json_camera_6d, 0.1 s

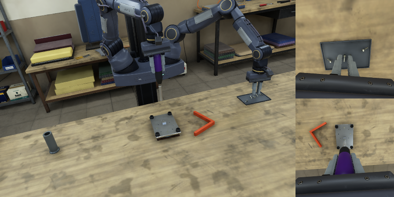R 44 -126 937, 12 86 50, -97 22 -14, 32. L 594 -37 1203, 12 86 50, -99 12 3, 13. Base. Camera 688, -12 -86 -50
{"right": {"position": [0.044, -0.126, 0.937], "rotation": [0.231, 0.461, -0.857, -0.965, 0.220, -0.142], "gripper": 0.032}, "left": {"position": [0.594, -0.037, 1.203], "rotation": [0.034, 0.497, -0.867, -0.993, 0.118, 0.029], "gripper": 0.013}, "base": [0.000, 0.000, 0.000]}

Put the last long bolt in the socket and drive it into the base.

{"right": {"position": [0.044, -0.127, 0.937], "rotation": [0.229, 0.460, -0.858, -0.965, 0.221, -0.140], "gripper": 0.000}, "left": {"position": [0.594, -0.034, 1.205], "rotation": [0.035, 0.499, -0.866, -0.992, 0.124, 0.032], "gripper": 0.013}, "base": [0.000, 0.000, 0.000]}
